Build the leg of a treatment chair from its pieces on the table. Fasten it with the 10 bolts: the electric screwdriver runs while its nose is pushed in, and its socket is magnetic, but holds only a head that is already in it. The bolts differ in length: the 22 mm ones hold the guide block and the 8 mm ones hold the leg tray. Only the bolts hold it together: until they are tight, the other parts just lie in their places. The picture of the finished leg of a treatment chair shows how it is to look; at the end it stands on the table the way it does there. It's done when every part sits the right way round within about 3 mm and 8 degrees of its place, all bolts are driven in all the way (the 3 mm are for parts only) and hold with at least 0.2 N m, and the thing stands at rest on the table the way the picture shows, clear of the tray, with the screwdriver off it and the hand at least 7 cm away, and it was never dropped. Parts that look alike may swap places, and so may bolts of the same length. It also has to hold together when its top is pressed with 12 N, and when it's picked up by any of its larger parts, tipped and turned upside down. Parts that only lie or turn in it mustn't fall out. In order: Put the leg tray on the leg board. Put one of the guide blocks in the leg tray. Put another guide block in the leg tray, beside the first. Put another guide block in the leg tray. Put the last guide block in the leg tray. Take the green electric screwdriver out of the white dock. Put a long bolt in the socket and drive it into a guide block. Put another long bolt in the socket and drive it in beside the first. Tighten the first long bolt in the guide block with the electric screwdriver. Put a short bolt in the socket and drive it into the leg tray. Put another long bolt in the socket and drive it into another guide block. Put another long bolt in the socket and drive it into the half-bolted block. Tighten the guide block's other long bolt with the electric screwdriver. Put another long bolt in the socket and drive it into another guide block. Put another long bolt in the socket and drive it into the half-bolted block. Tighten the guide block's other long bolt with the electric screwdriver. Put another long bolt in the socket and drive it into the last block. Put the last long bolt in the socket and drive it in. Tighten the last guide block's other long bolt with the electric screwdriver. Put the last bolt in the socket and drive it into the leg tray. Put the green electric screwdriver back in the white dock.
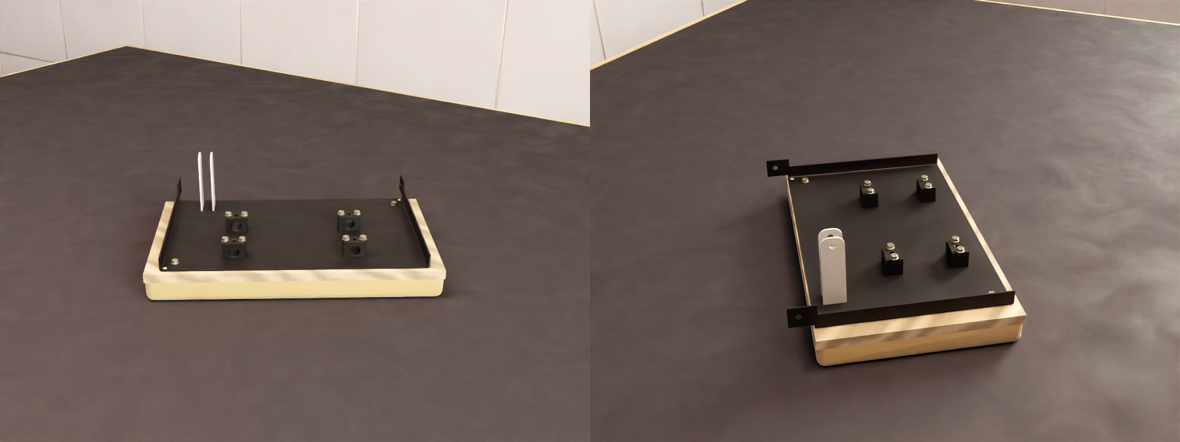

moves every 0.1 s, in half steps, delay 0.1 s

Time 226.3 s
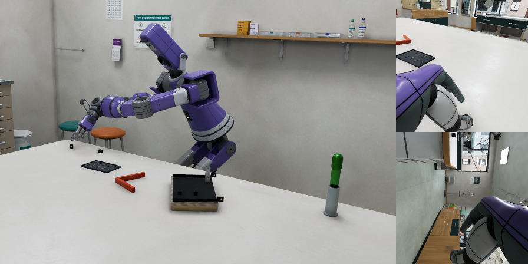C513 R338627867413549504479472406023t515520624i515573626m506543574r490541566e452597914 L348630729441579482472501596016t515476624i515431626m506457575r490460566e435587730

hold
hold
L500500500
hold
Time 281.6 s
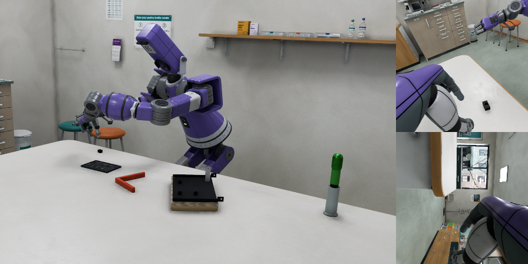C513 R328627807414549490495472404023t515520624i515573626m506543574r490541566e432597873 L383618704527591533578499437023t515480624i515427626m507456574r490459566e460581670

L497568565532510474500
L500568547521506482500
L503554528511504492500
L502536514504502497500
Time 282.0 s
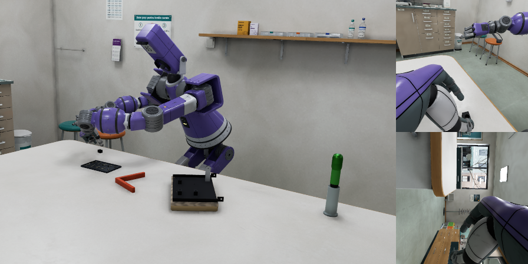C513 R328627807414549490495472404023t515520624i515573626m506543574r490541566e432597873 L383631715541579545574500433023t515480624i515427626m507456574r490459566e453590680

L501516504
L500508500
hold
hold
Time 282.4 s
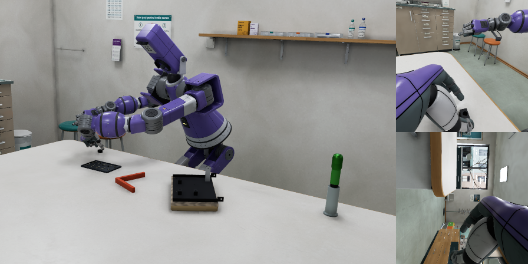C513 R328627807414549490495472404023t515520624i515573626m506543574r490541566e432597873 L383633716541579545574500433023t515480624i515427626m507456574r490459566e452591681

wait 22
L500506500
L500514500
L500518500
L500518498500498500500e498500502
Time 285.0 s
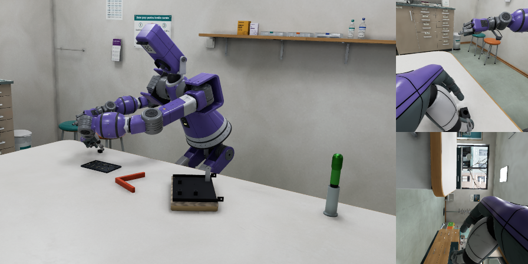C513 R328627807414549490495472404023t515520624i515573626m506543574r490541566e432597873 L383634716541579545574500433023t515480624i515427626m507456574r490459566e452592681

L500514498
Lt501498500i500503500
Lt501494500i500506500
L500502500t500495500i500506500
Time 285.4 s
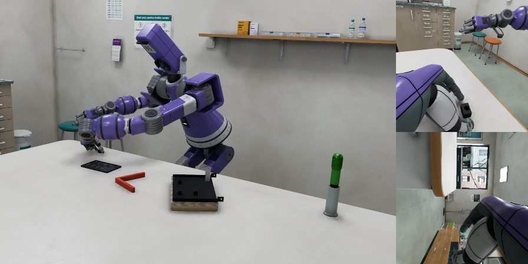C513 R328627807414549490495472404023t515520624i515573626m506543574r490541566e432597873 L383637716541579546574500433021t515479624i515428626m507456574r490459566e452592681

Lt500495500i500506500
Lt500496500i500506500
Lt500496500i500506500
Lt500496500i501507500
